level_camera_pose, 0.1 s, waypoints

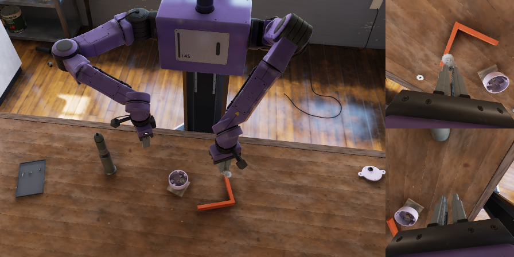R -177 1057 771, 1 100 -1, -38 1 92, 15. L 104 1060 666, 1 100 0, -93 1 -36, 10. Base. Camera 1923, 0 79 62, 100 0 0
R456764443501600499462501592015 L526765416501600500407501464010 B500500500

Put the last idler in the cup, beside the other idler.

R456764443501600500461500592015 L521765416500600500401500487008 B500500501
